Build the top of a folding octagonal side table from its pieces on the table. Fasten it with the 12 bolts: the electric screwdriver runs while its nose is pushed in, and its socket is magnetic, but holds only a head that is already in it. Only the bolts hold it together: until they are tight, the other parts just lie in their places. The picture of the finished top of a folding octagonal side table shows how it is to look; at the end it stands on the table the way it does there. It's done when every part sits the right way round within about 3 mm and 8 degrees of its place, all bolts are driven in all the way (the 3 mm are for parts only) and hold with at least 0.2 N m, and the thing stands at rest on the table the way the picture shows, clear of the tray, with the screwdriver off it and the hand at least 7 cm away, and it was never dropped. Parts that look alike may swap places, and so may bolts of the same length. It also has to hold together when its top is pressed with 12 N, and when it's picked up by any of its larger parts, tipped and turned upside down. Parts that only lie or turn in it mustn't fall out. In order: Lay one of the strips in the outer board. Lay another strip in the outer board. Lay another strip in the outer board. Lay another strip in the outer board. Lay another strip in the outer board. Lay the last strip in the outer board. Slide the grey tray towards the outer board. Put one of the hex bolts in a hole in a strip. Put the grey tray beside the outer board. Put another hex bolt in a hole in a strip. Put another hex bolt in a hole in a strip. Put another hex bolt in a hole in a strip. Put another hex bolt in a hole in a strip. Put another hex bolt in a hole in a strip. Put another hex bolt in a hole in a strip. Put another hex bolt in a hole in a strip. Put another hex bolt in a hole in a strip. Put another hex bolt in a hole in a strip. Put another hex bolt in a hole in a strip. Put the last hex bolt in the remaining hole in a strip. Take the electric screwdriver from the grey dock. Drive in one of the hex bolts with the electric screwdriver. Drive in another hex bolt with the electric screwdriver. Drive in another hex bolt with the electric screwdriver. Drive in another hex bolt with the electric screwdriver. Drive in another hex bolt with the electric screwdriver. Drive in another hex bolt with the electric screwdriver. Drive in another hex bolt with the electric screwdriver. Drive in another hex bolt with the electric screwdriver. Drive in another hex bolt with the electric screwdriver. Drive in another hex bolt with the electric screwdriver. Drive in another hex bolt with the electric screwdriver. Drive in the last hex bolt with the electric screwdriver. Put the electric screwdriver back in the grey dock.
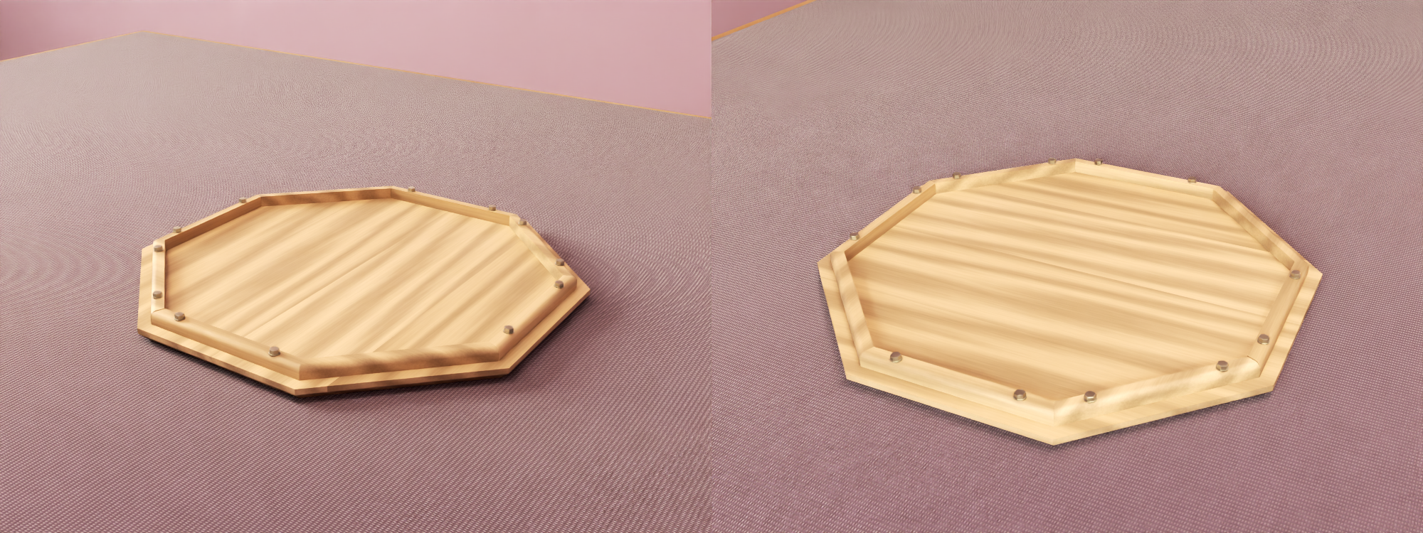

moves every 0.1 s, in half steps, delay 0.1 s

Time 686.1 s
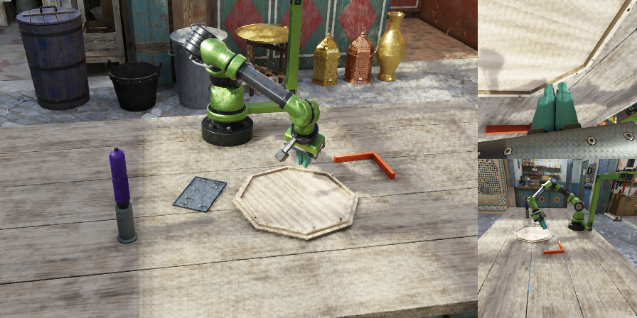C530 R548674557513586549415484551006e477593564

R545514513511484480500
R534514511508488485500
R524514508504492489500
R515518506503494493500
R507518503501496496500
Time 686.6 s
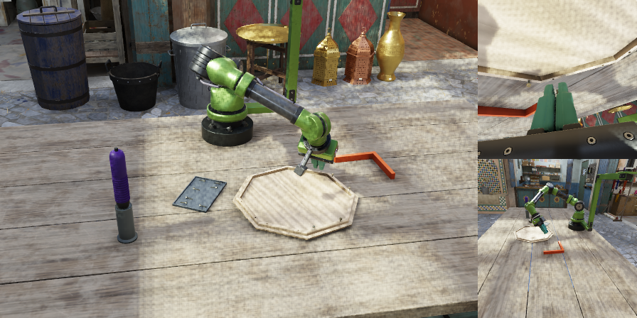C530 R558677560519580557408494539006e481603558

R502516500
R500512500
R500510500
hold
hold
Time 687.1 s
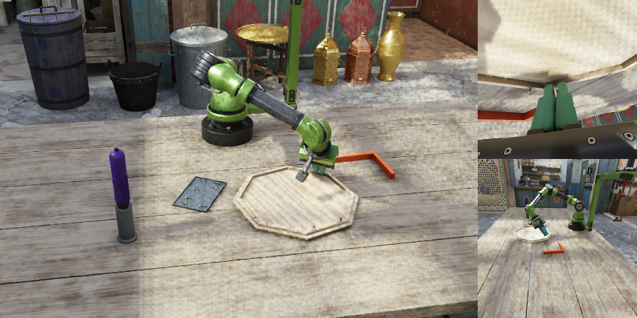C530 R559681560519580557408495538006e482606556

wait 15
R500502500
R500506500
R500506500
R500504500
R500504500
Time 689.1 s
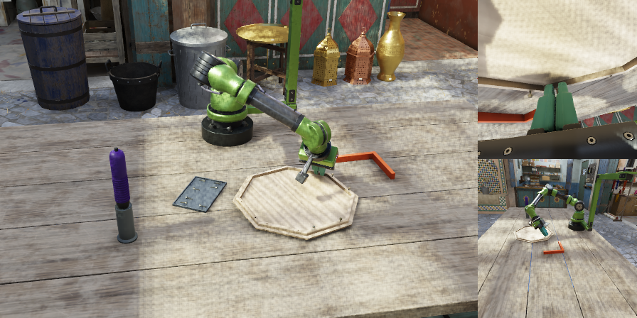C530 R559682560519580557408495538006e482606556

hold
hold
R500500502
hold
R500500500
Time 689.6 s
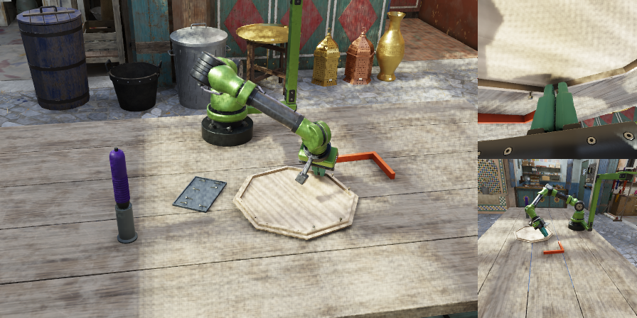C530 R559683560519580557408495538006e482606556

hold
R500502498
R500502498
hold
hold
